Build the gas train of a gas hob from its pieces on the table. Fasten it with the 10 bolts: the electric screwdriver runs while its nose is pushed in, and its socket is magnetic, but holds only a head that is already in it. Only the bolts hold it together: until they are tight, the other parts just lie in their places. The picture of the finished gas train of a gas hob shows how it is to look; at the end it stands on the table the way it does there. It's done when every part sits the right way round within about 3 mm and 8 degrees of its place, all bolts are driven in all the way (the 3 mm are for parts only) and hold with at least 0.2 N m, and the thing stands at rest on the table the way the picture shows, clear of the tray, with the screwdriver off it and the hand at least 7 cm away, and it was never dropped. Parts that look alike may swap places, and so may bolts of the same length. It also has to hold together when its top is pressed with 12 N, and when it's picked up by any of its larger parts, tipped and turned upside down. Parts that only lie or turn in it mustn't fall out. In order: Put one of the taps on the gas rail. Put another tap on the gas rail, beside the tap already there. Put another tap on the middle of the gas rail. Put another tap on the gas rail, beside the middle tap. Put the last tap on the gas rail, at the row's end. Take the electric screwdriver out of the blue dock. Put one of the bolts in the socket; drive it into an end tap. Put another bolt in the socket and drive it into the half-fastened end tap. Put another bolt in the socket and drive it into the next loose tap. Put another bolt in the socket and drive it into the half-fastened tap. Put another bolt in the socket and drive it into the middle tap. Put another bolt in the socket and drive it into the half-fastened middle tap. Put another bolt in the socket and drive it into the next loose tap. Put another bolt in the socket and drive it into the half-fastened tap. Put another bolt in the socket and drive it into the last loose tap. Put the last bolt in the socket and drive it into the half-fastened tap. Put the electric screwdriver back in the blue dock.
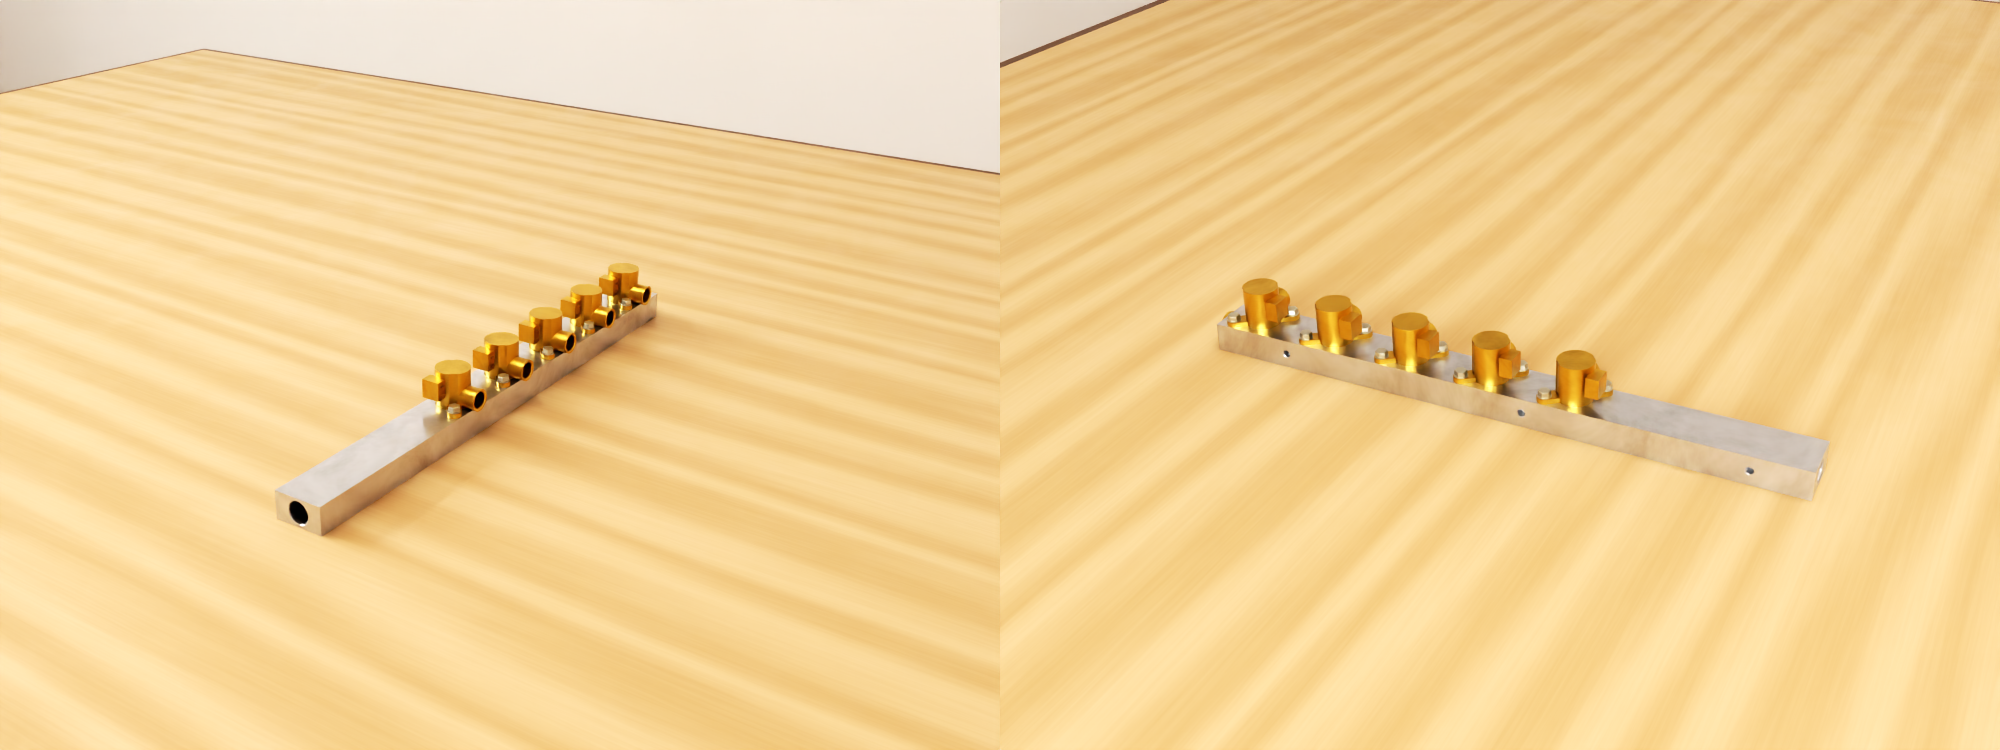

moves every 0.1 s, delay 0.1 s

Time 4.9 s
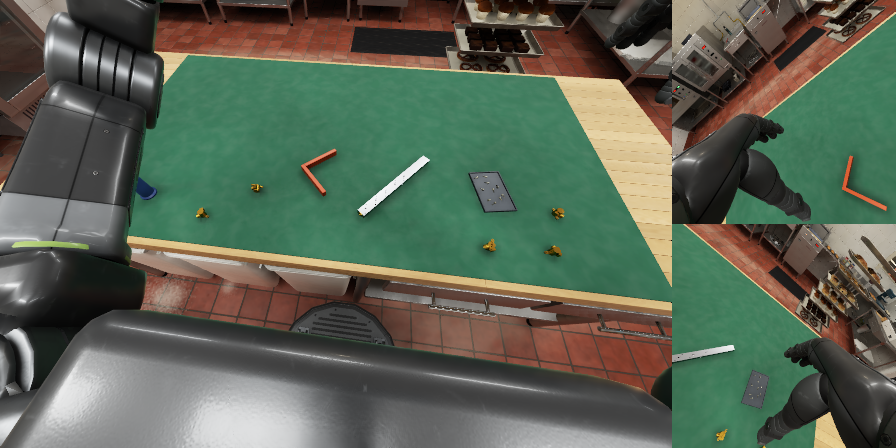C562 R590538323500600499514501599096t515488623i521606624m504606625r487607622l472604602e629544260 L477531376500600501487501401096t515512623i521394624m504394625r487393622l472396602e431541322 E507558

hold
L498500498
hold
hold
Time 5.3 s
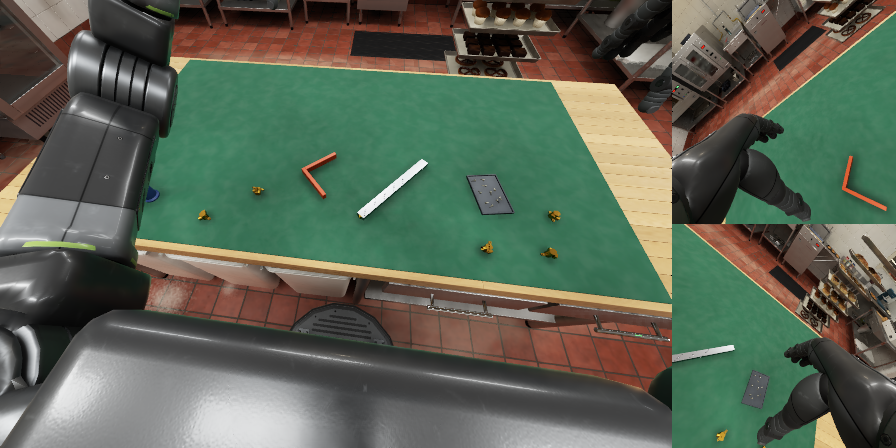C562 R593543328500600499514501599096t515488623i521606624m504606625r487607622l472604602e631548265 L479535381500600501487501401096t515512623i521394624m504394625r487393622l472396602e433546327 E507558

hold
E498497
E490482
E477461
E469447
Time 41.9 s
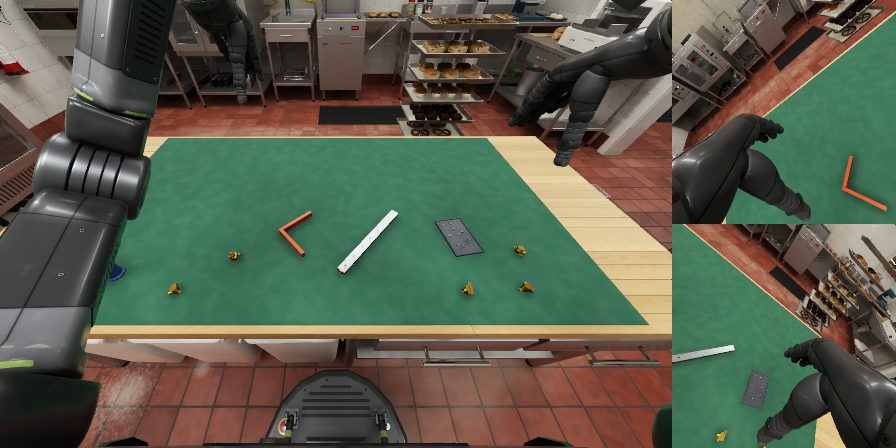C549 R578542334499600499500501600096t515488623i521606624m504606625r487607622l472604602e625547276 L459535370500600501501501400096t515512623i521394624m504394625r487393622l472396602e421545310 E500546

R485504500498501509500e501501498
R481505500497501512500
R477506500496501515500e502501497
R473508500494502519500
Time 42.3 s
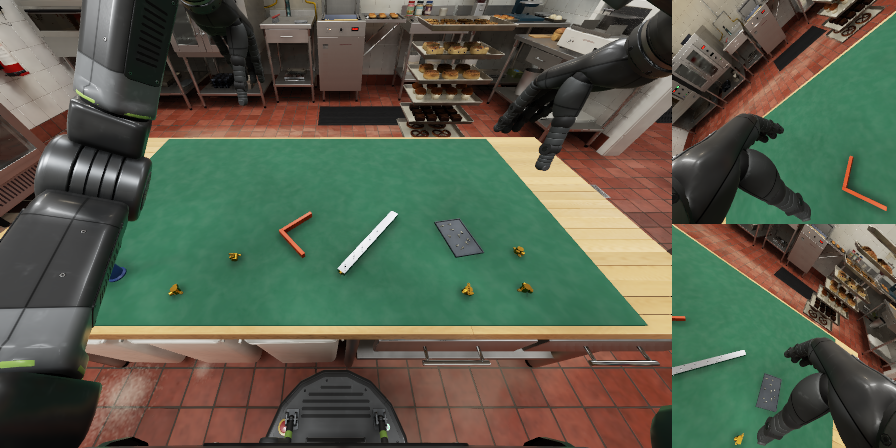C549 R573545334488599496501504600096t515488623i521606624m504606625r487607622l472604602e625548276 L459535371500600501500501400096t515512623i521394624m504394625r487393622l472396602e421546310 E500546

R469506500492504523500e502504497
R466504498490504525500e502503496
R464503496487506528500e503503495
R463501495484508531500e503506496
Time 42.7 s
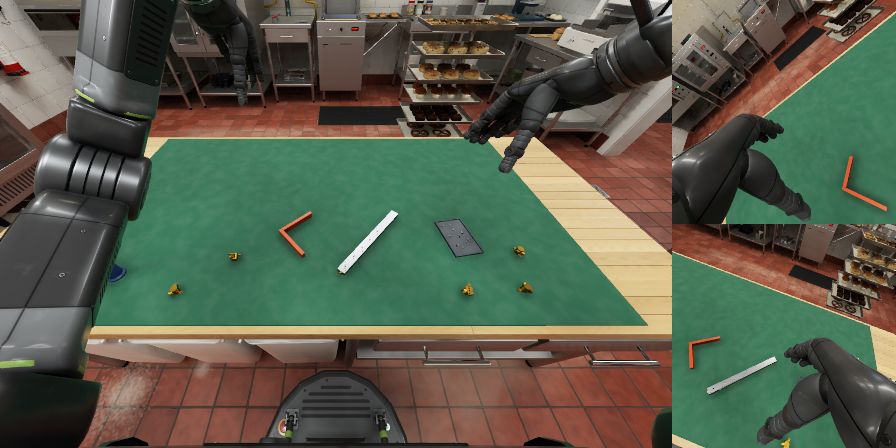C549 R560547334459590487502515599096t515488623i521606624m504606625r487607622l472604602e626550275 L459535371500600501500501400096t515512623i521394624m504394625r487393622l472396602e421545310 E500546

R463498496480510534500e503507496
R464492496477511536500e503507495
R467488498472513538500e503507495
R471484501467515540500e503507495
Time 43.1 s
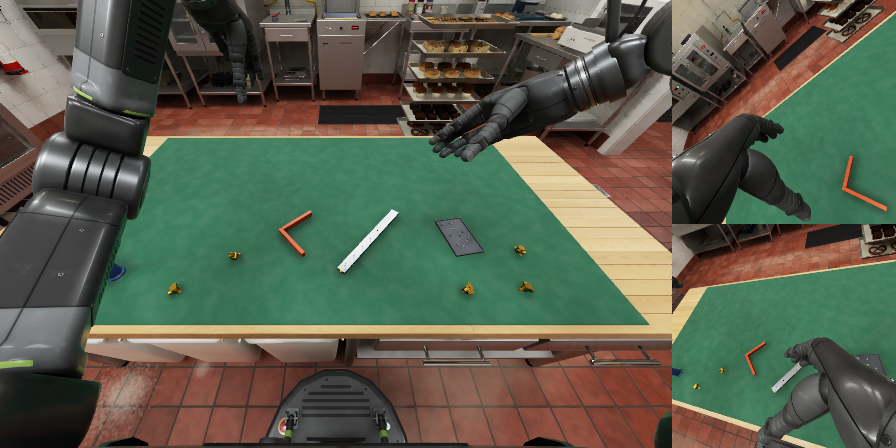C549 R544545332422557475501542591096t515488623i521606624m504606625r487607622l472604602e627551273 L459534370500600501501501400096t515512623i521394624m504394625r487393622l472396602e421545310 E500546

R476481506462517541500e503507494
R483478513457518542500
R492478520453519543500e503506493
R501484529448520545500
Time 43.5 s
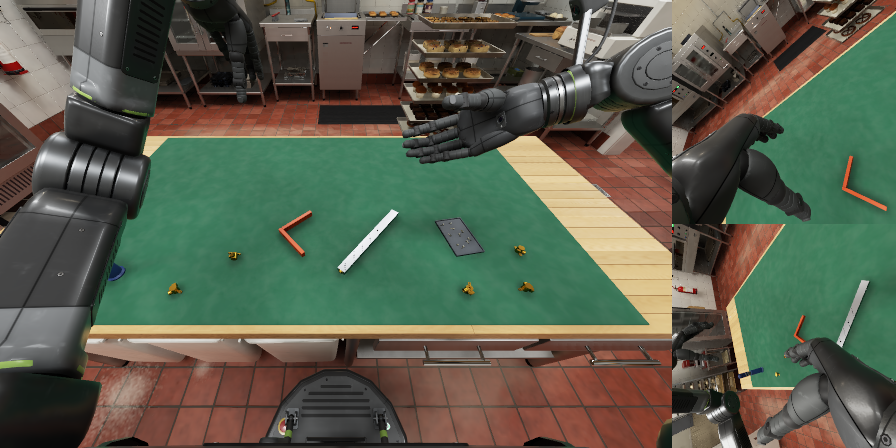C549 R533535334402494482484578560096t515488623i521606624m504606625r487607622l472604602e628554271 L459534370500600501500501400096t515512623i521394624m504394625r487393622l472396602e421545310 E500546

R511490537445521545500e504506492
R517500544443521545500
R518510547446521543500
R511522546451519540500
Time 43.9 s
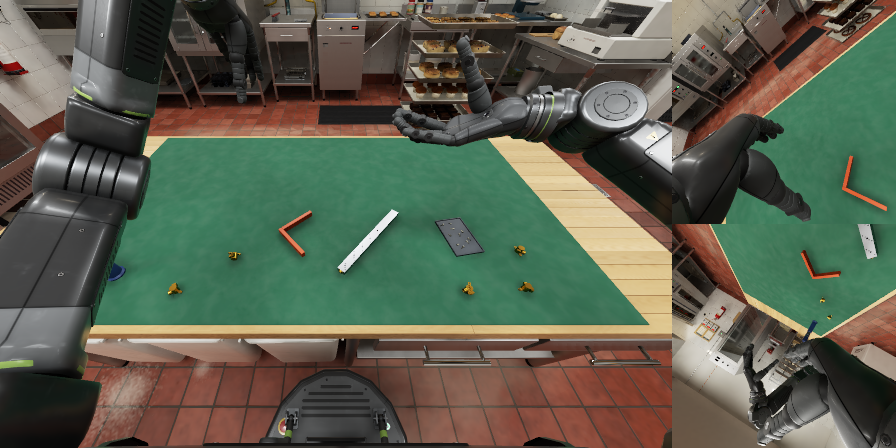C549 R539529354432441544435576501096t515488623i521606624m504606625r487607622l472604602e629558269 L459535370500600501501501400096t515512623i521394624m504394625r487393622l472396602e421545310 E500546

R500531542458518535500
R489535534466517529500
R479537527471516525500
R475536519476515521500
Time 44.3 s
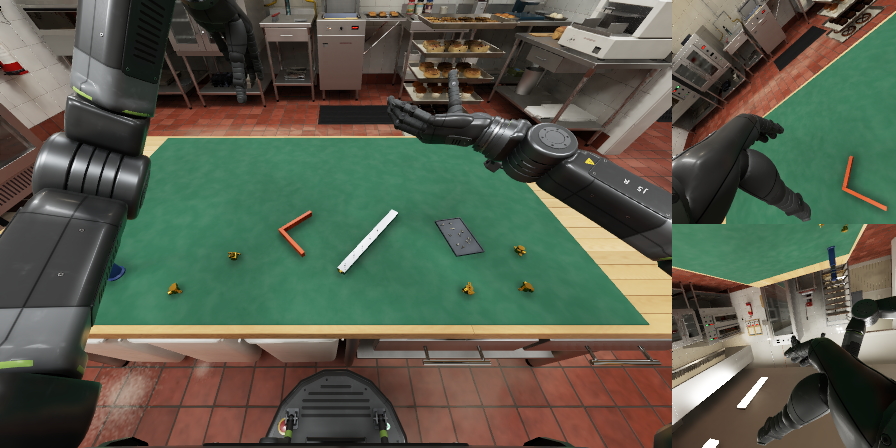C549 R541541371471454584408538489096t515488623i521606624m504606625r487607622l472604602e626562273 L459534370500600501501501400096t515512623i521394624m504394625r487393622l472396602e421545310 E500546

R474537514477515520500e480512525
R478538510478516520500e480511524
R485538508477517521500
R497540510473520524500e480511519
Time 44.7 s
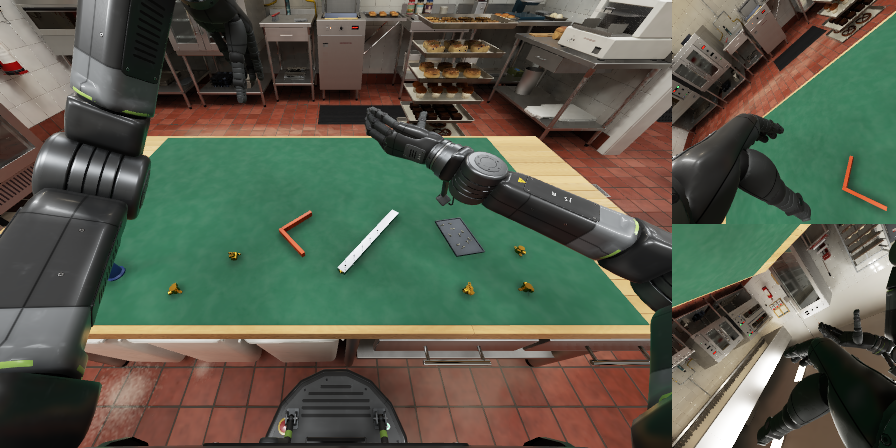C549 R533560379504485599400504505096t515488623i521606624m504606625r487607622l472604602e616568285 L459535370500600501501501400096t515512623i521394624m504394625r487393622l472396602e421545310 E500546

R511541513468523527500
R522539513467523526500
R526537509468522525500
R524532503470519522500e494504504
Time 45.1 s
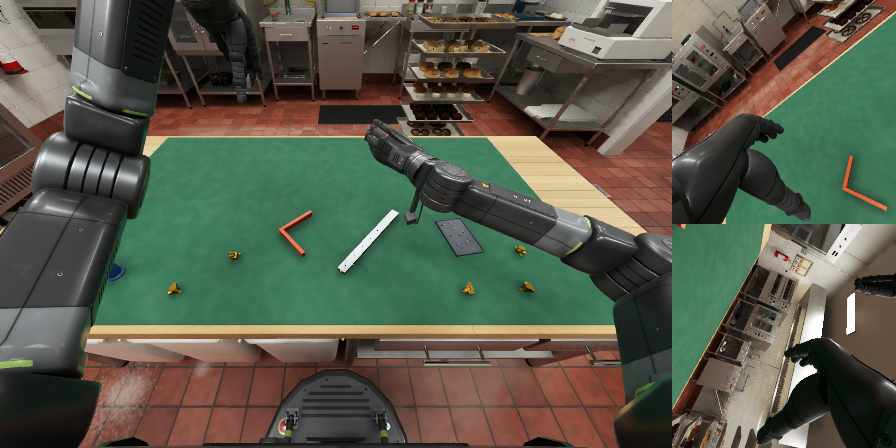C549 R539578384531534589411479539096t515488623i521606624m504606625r487607622l472604602e611570289 L459534370500600501501501400096t515512623i521394624m504394625r487393622l472396602e421545310 E500546

R520530497471517520500
R517527492472516519500
R514523488474515518500
R513518485476514518500
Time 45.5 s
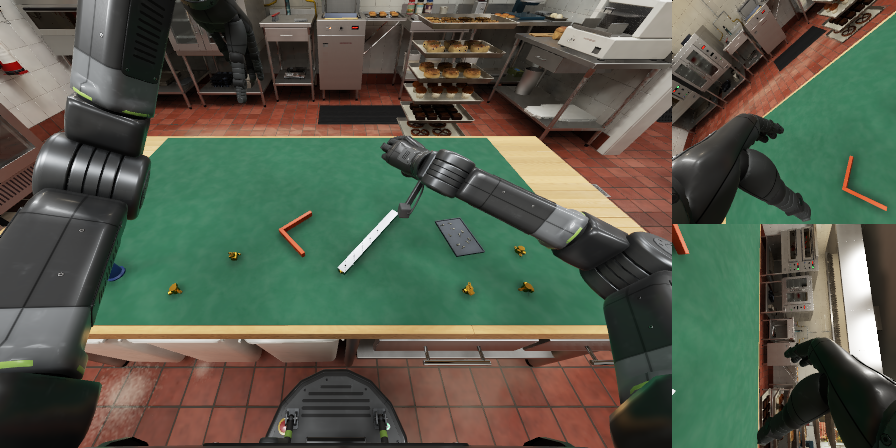C549 R547593382534573559430478568096t515488623i521606624m504606625r487607622l472604602e610571290 L459535370500600501501501400096t515512623i521394624m504394625r487393622l472396602e421545310 E500546

R513513483478513517500
R513508481481512515500
R513503481483511514500
R512500482484510513500
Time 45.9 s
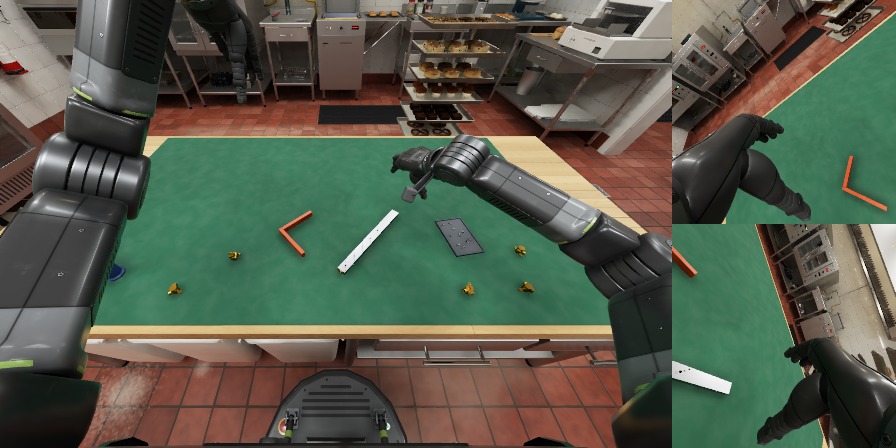C549 R552599374523593529448486584096t515488623i521606624m504606625r487607622l472604602e613570287 L459535370500600501501501400096t515512623i521394624m504394625r487393622l472396602e421545310 E500546

R510497483486508512500
R509496485488507510500e508493494
R507496486490506509500
R506495488492506507500
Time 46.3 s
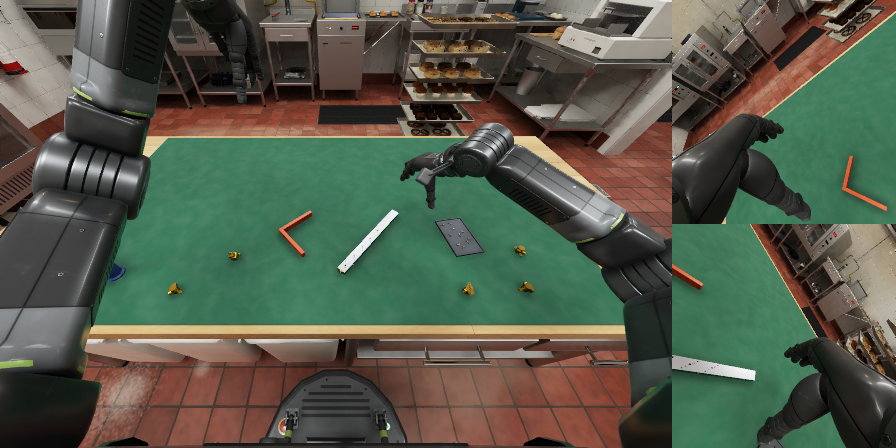C549 R556599367510599511458495591096t515488623i521606624m504606625r487607622l472604602e615569285 L459535370500600501501501400096t515512623i521394624m504394625r487393622l472396602e421545310 E500546

R504496490494505506500
R503496492495503504500
R502497494497502503500
hold
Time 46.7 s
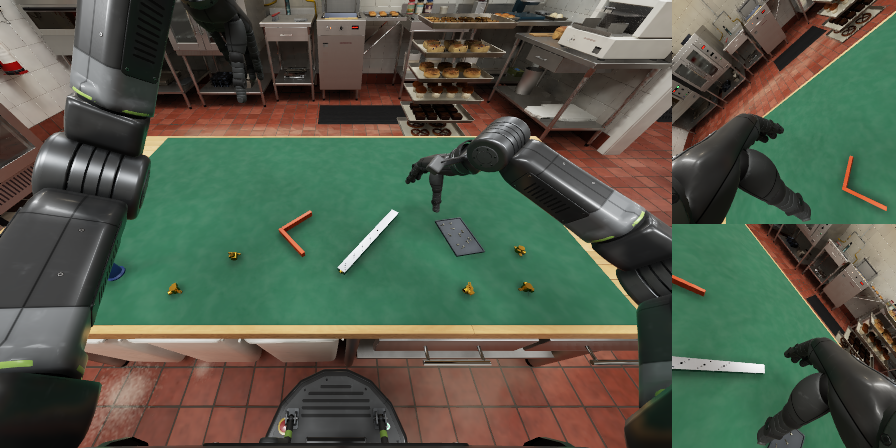C549 R557598363502600501465500594096t515488623i521606624m504606625r487607622l472604602e617567283 L459534370500600501501501400096t515512623i521394624m504394625r487393622l472396602e421545310 E500546

hold
hold
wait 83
Ri499500500m500490500r500497501
Ri497500500m500466493r500476499l501488505
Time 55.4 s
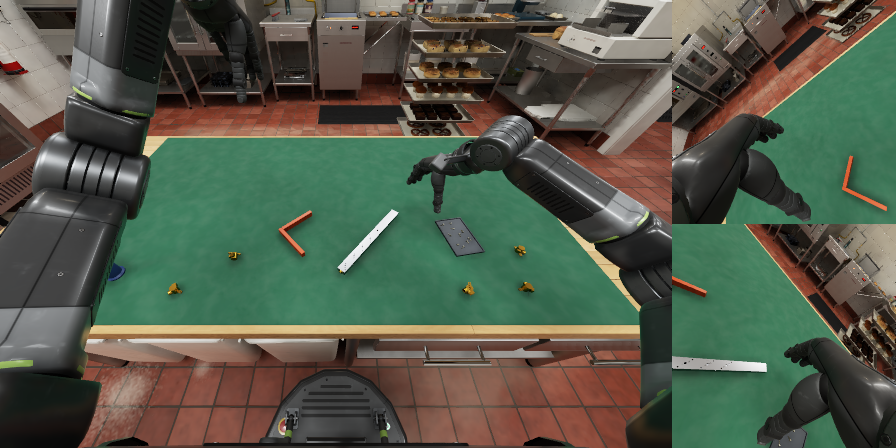C549 R558597362501600500466501594096t515488623i521606624m504604625r487606622l472604602e618567283 L459534370500600501501501400096t515512623i521394624m504394625r487393622l472396602e421545310 E500546

Ri495500500m501445471r501442481l505457504
Ri495500500m502451457r502440455l507437481
Rm502473461r502462451l505450456
Rm501492480l503478458
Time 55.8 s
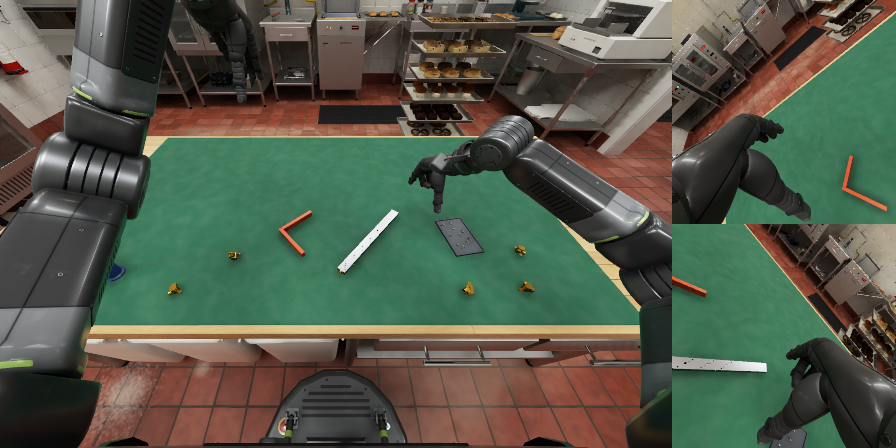C549 R558597362501600500466501594073t515488623i516605624m505547591r489543591l478548597e618567283 L459534370500600501501501400096t515512623i521394624m504394625r487393622l472396602e421545310 E500546

Rm501497492r501499489
Rm500500495l500501492
Rr501500498
Rt500501500i500495501r500501495l500500497
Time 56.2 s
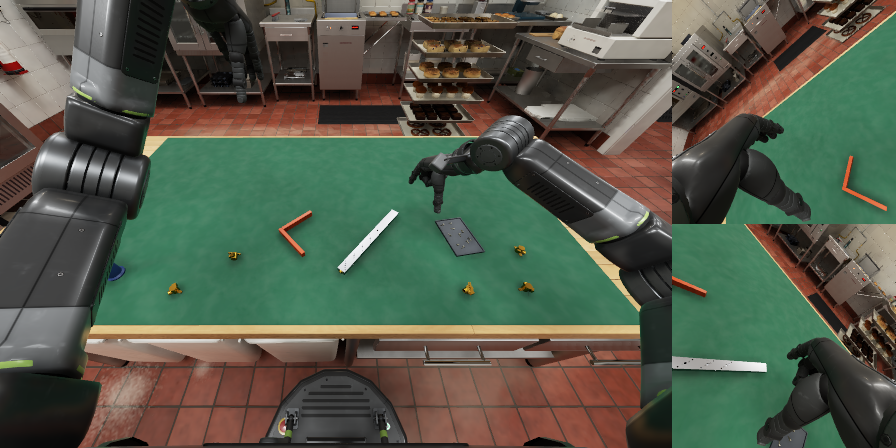C549 R558597362501600500466501594072t515488623i515605624m506544575r490540571l478539561e618567283 L459534370500600501501501400096t515512623i521394624m504394625r487393622l472396602e421545310 E500546

R502500497500499500500t500505502i500494502
R507502494499498500500t500505501i500494501
R517505489499496500500t500508501i500494501r500500499
R526508485500495501500i500495500
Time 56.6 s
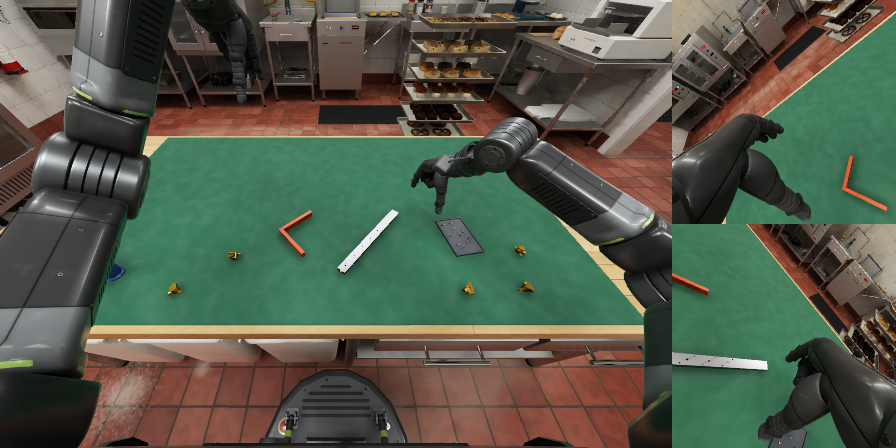C549 R560598361501600499464502593064t515493624i515599625m506544575r490541566l479539560e619567282 L459534370500600501501501400096t515512623i521394624m504394625r487393622l472396602e421545310 E500546

R534512481500493501500t500505500i500495500
R538515477499492501500t500505500i500496500
R541516475499491501500t500505500i500495500
R542516475499491502500t500506500i500495500
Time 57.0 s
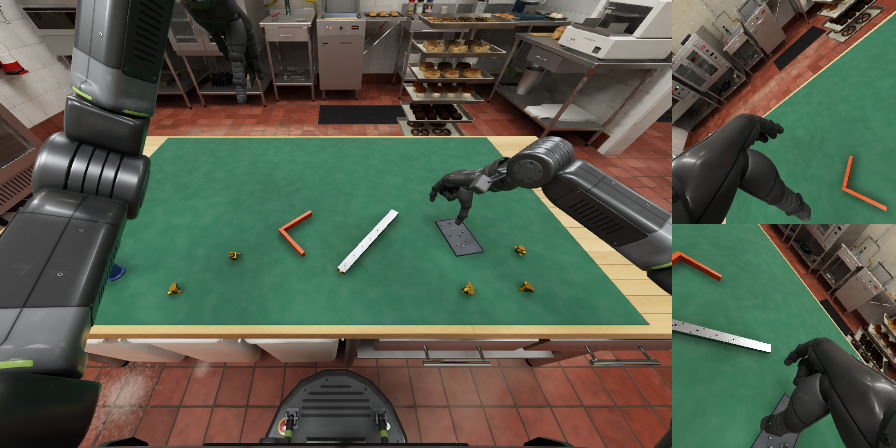C549 R574604353500600498455502589053t515500624i515592626m506544575r490540566l479539560e626567270 L459534370500600501501501400096t515512623i521394624m504394625r487393622l472396602e421545310 E500546

R543517474499491501500i500496500
R543518473499490501500t500505500i500495500
R543518473499490501500t500509500i500495500
R543517474499491501500t500505500i500495500
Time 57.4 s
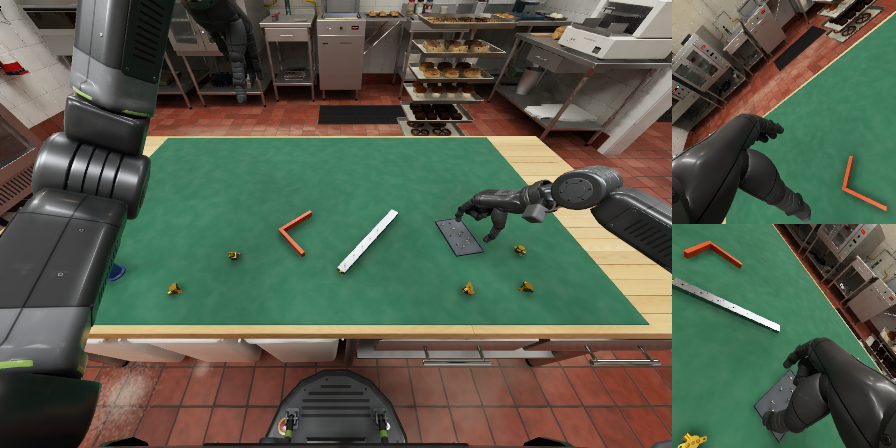C549 R593612342498600497442502581042t515507624i515585625m506544575r490540566l479539560e634562251 L459534370500600501501501400096t515512623i521394624m504394625r487393622l472396602e421545310 E500546

R543516474499491501500t500509500i500495500
R542515475499490501500t500504500i500494500
R543515475499490501500t500509500i500490500
R542516475499490501500t500503500i500494500m500500499
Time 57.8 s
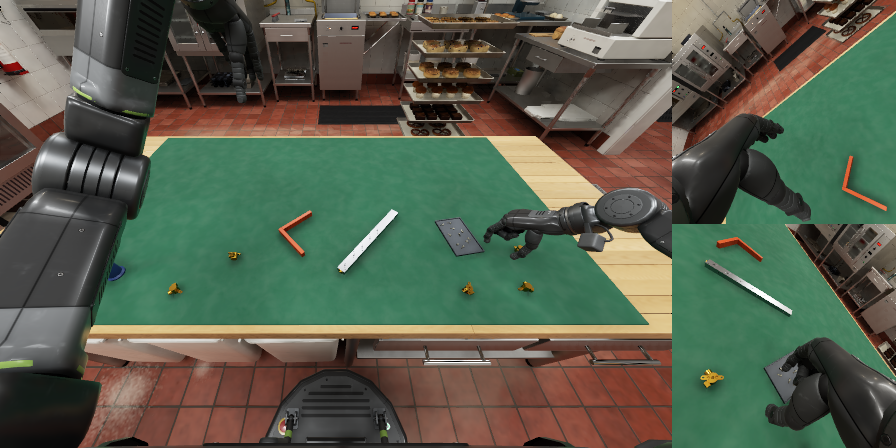C549 R611619332497600495432501573031t515515625i515578626m506544575r490540566l479539560e637557243 L458534370500600501501501400096t515512623i521394624m504394625r487393622l472396602e421545310 E500546

R542517475499491501500t501517497i502483497m500500497r500500498l500501498
R539518475499491501500t503532491i504469490m500500497r500500497l501500497
R533518479499492501500t504543483i506460482m500500497r500500497l501501497
R526520483499494500500t499492502i498510503m500499500r500500499l501500500
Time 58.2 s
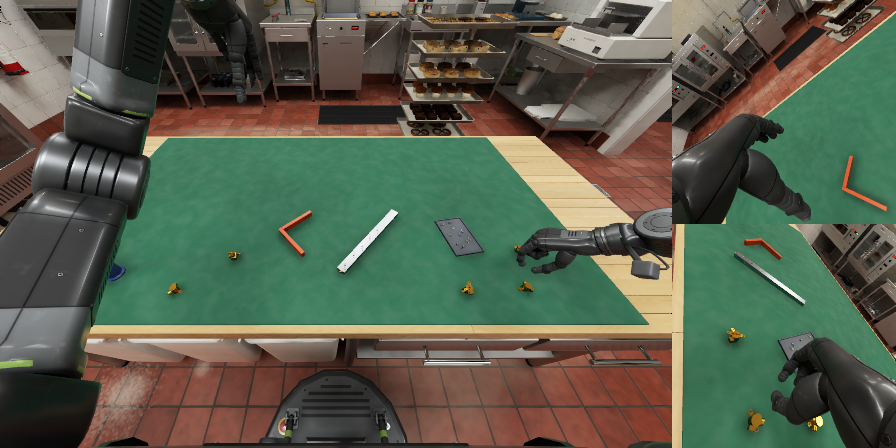C549 R625626324495600493424501565000t517539620i518553620m506544572r490540564l479539558e637556240 L458534370500600501501501400096t515512623i521394624m504394625r487393622l472396602e421545310 E500546

R517521488499496500500m500500502r500500502l500500502
R509520492
R503515496m500500502r500500502
R500510499l500500501
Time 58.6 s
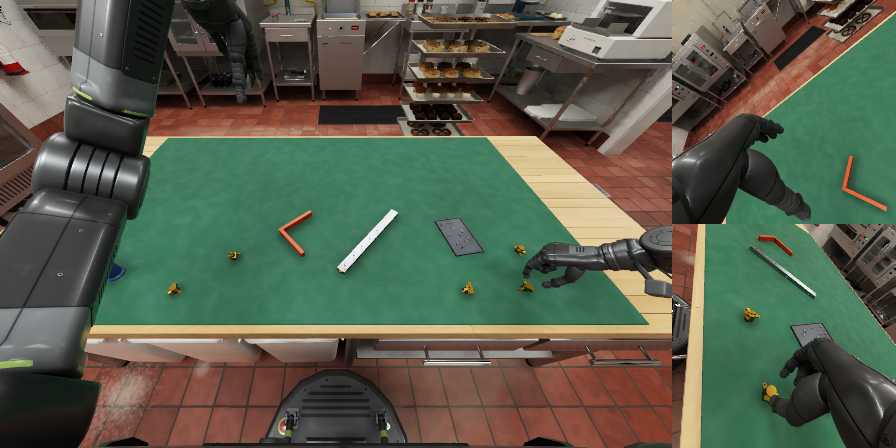C549 R632635319495600492421501562018t515524624i515570625m506544573r490540565l479539559e636559242 L458534370500600501501501400096t515512623i521394624m504394625r487393622l472396602e421545310 E500546

R499504500m500500501
hold
hold
hold
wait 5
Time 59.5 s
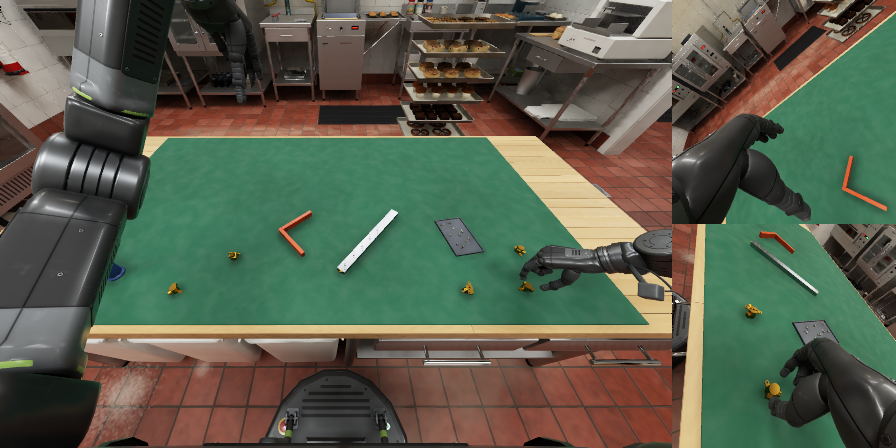C549 R632636320495600492421501562019t515523624i515570625m506544574r490540566l479539560e636560242 L458534370500600501501501400096t515512623i521394624m504394625r487393622l472396602e421545310 E500546

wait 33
R499499499
R499501499
R500503499
R501507499
R501511498
R500512498e499503505
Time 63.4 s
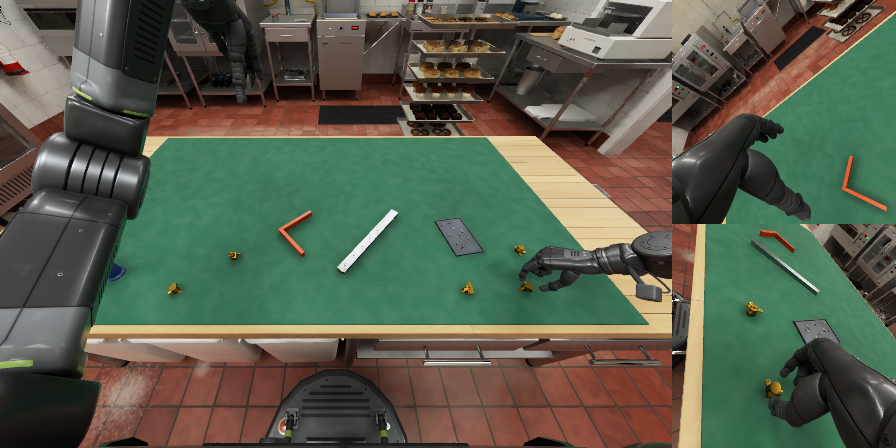C549 R632639319495600492421501562019t515523624i515570625m506544574r490540566l479539560e636561243 L458534370500600501501501400096t515512623i521394624m504394625r487393622l472396602e421545310 E500546

R499510499
R498506500
R498504499
hold
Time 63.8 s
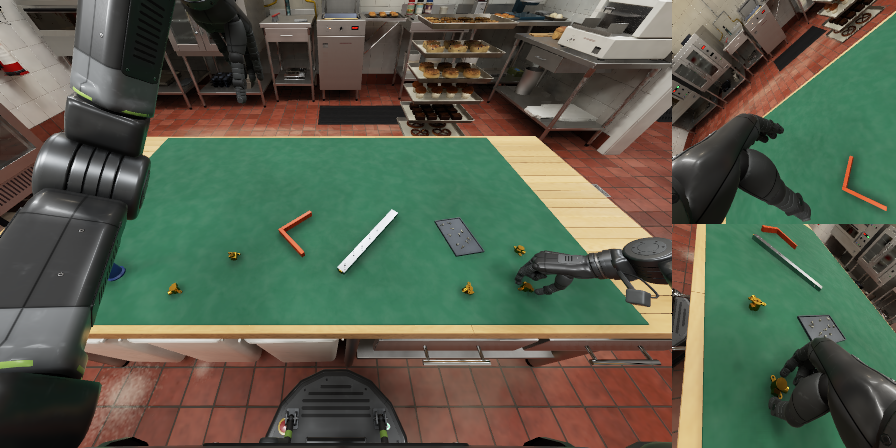C549 R632643319495600492421501562019t515523624i515570625m506544574r490540566l479539560e636562244 L458535370500600501501501400096t515512623i521394624m504394625r487393622l472396602e421545310 E500546

R500499499
Ri500499500
Rt500504500i500495500
hold
Ri500495500
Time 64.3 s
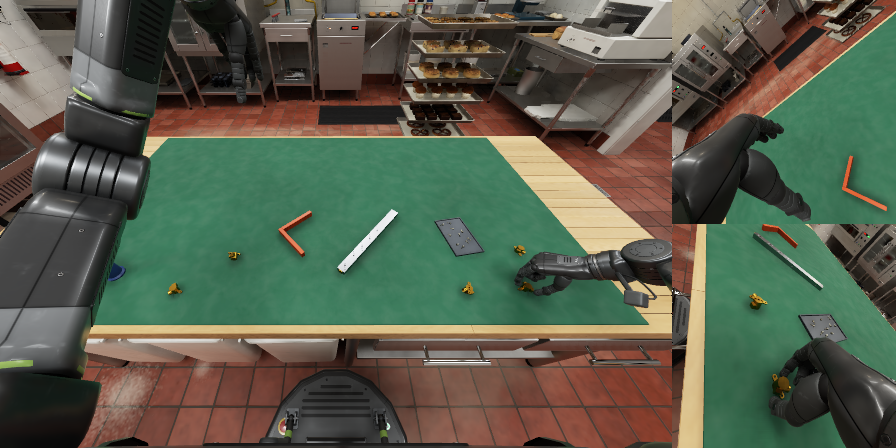C549 R632644319495600492421501562014t515526624i516567625m506544574r490540566l479539560e636562244 L458535370500600501501501400096t515512623i521394624m504394625r487393622l472396602e421545310 E500546

Rt500503500i500495500
Rt500503501i500495500
Ri499500500
Rt500501500i500496499
Rt500506498i501492498m500500498r500500498l500500498
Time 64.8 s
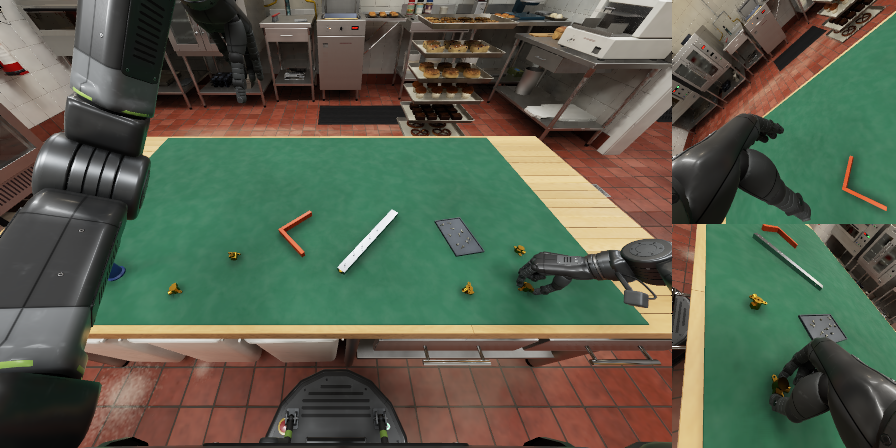C549 R632643319495600492421501562011t515528625i515564626m506544574r490540566l479539560e636562244 L458535370500600501501501400096t515512623i521394624m504394625r487393622l472396602e421545310 E500546

Rt500507497i501490497m500500497r500500497l501500497
Rt501510497i502489497m500500497
Rm500500497r500500497l501501497
Ri501491498m500500497r500500497
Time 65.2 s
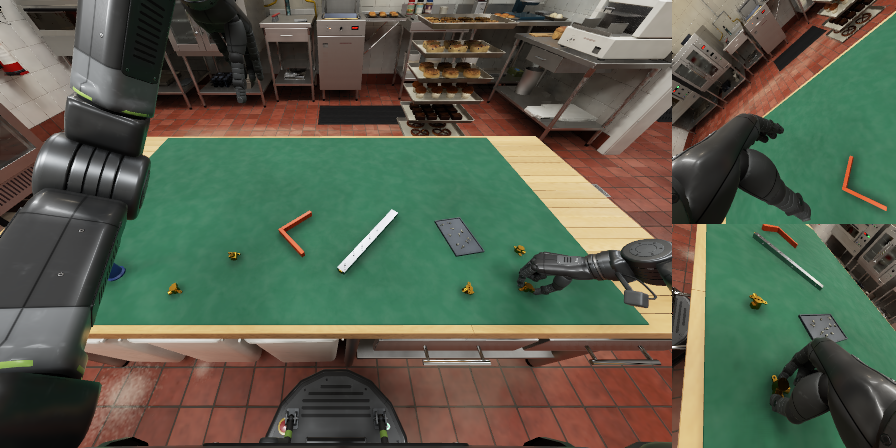C549 R632644319495600492421501562010t515528624i515562625m506544572r490540563l479539557e636562244 L458535370500600501501501400096t515512623i521394624m504394625r487393622l472396602e421545310 E500546

Rt500509498m500500497l500500498
Rm500500497r500500497l500500498
Rm500500497l500500498
Rt501510498m500500497r500501497l500501498
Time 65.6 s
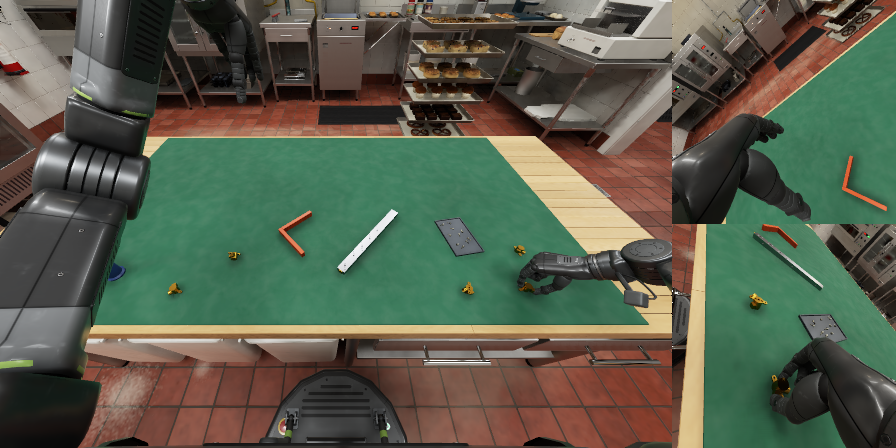C549 R632643319495600492421501562010t515528624i515562626m506544568r490540560l479540554e636562244 L458534370500600501501501400096t515512623i521394624m504394625r487393622l472396602e421545310 E500546

Rm500500497l500501498
Rm500500497
Rt501509498r499501499l500501499
R499497499m500501498r499501499l500501499
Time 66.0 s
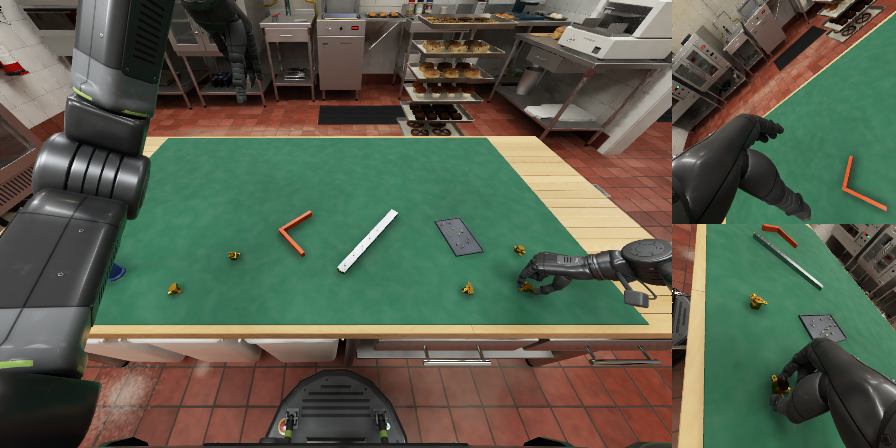C549 R632643319495600492421501562010t515528624i515562626m507544564r491541557l479541552e636562244 L458535370500600501501501400096t515512623i521394624m504394625r487393622l472396602e421545310 E500546

R499495499
R499489499t500510498r500501499
R500482499
R496476500500498500500r500501499
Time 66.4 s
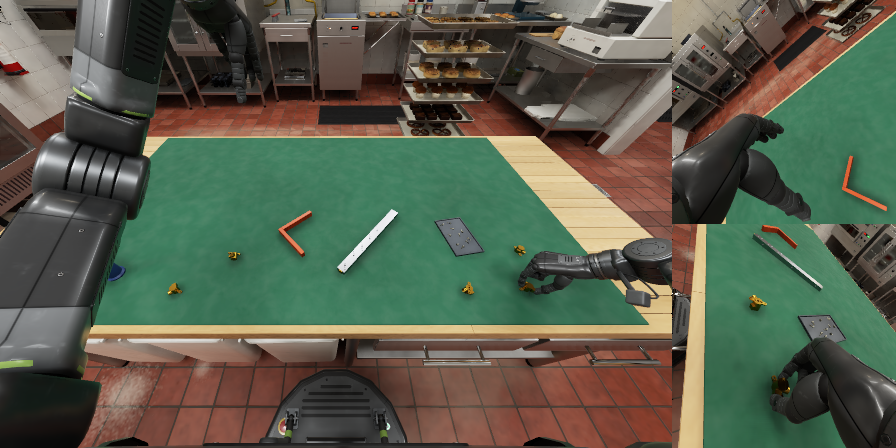C549 R632641319496600492421501562011t515528624i515562626m507545563r490542556l478542551e636560243 L458535370500600501501501400096t515512623i521394624m504394625r487393622l472396602e421545310 E500546

R490474500500497500500t501509498
R482476503500494500500
R474480505500492500500
R464486508500488500500
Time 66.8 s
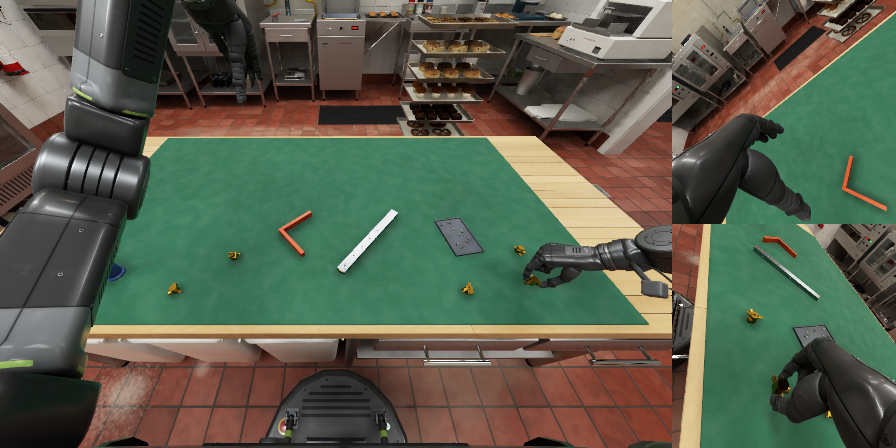C549 R628632320496600492418501557011t515528624i515562626m507545562r490543556l478542551e636558242 L458534370500600501501501400096t515512623i521394624m504394625r487393622l472396602e421545310 E500546

R458491509500486500500
R453495509500485500500
R450497508500484500500
R450498509500483500500
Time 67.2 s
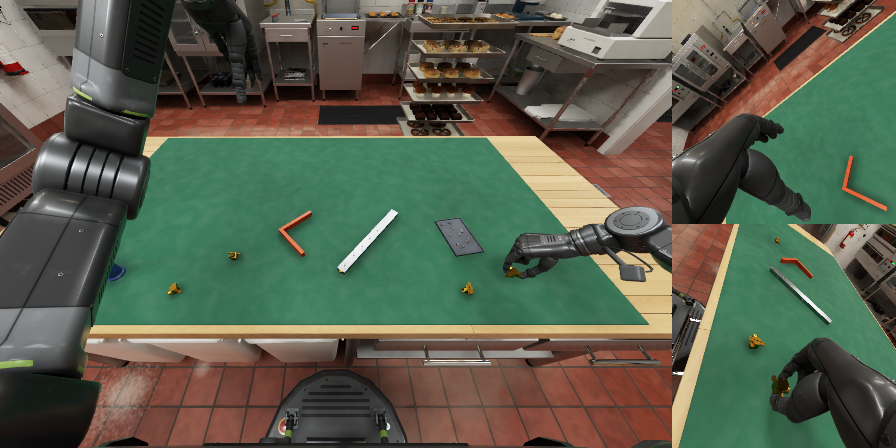C549 R611629324498600492408502540011t515528624i515562626m507545562r490543556l478542551e635562248 L458535371500600501501501400096t515512623i521394624m504394625r487393622l472396602e421545310 E500546

R451498509500484501500
R452498510500484501500e490515528
R452498511500484500500
R451498511500484500500
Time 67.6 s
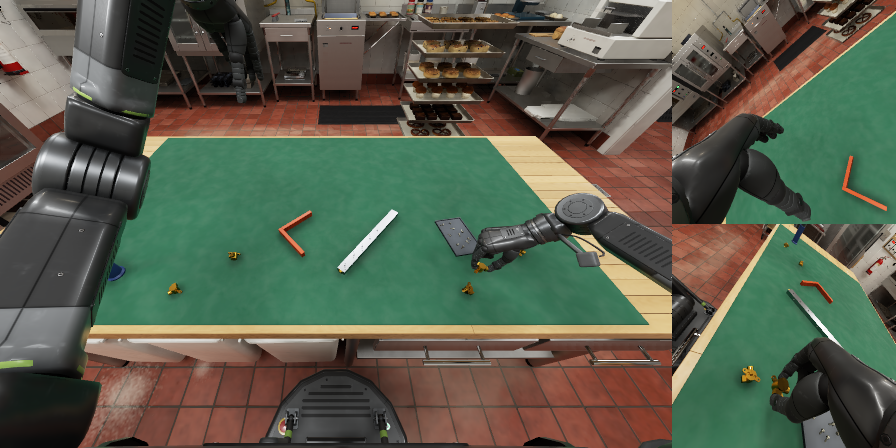C549 R594629327499600491402501521011t515528624i515562626m507545562r490543556l478542551e632567255 L458534370500600501501501400096t515512623i521394624m504394625r487393622l472396602e421545310 E500546

R450499510500484500500
R451499509500484500500
R453497509501484500500t501510497
R453496509501484500500e475509534
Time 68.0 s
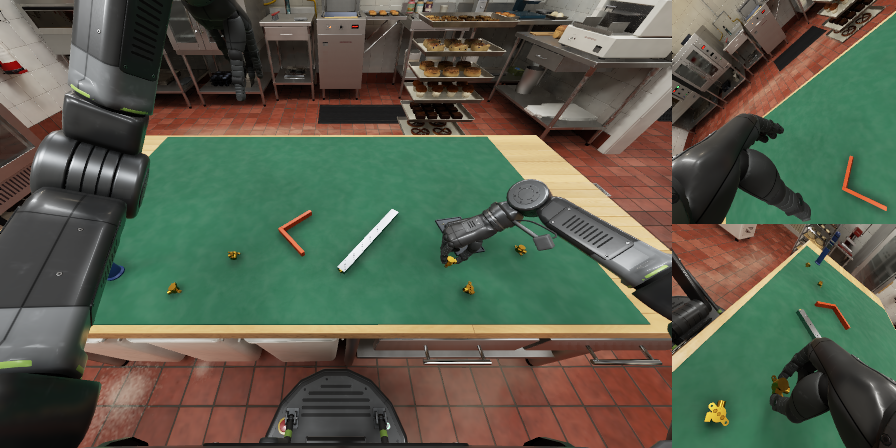C550 R573632330501600491400501498011t515528624i515562626m507545562r490543556l478542551e624576267 L457537369500600501501501400096t515512623i521394624m504394625r487393622l472396602e420548309 E500546

R453496508500484500500
R452497508500484500500t500509498
R452498507500484500500
R452497508501484500500
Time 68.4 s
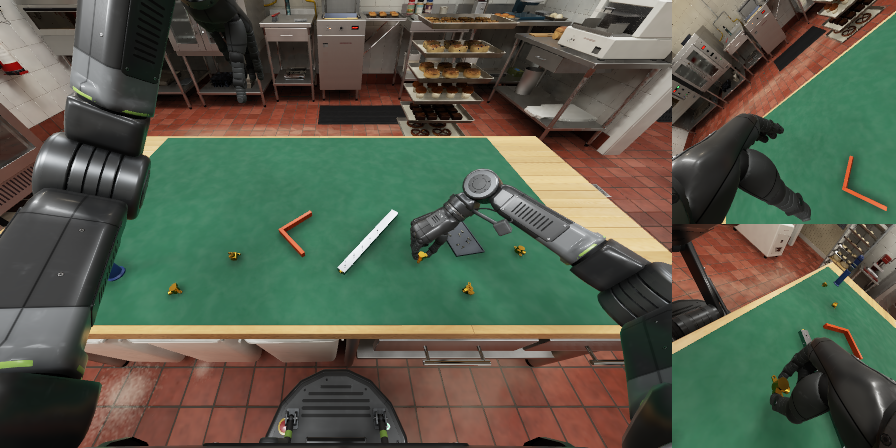C549 R554628336503600492404501473010t515528624i515562626m507545562r490543556l478542551e611579285 L459535370500600501501501400096t515512623i521394624m504394625r487393622l472396602e421545310 E500546

R451497509500484500500e461502534
R451497509500484500500
R451498509500484500500
R452499509501484500500
